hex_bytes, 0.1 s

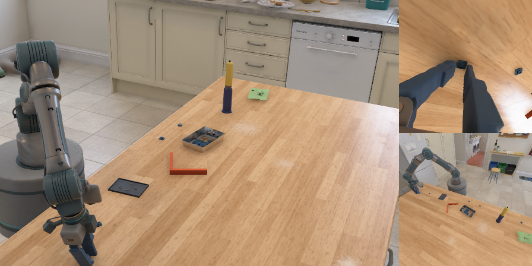R -266 898 1075, 16 97 20, 9 -21 97, 21. Base. Camera 914, 1 44 90, 100 -3 0

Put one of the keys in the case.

8047FA80E800800800C2E800800800
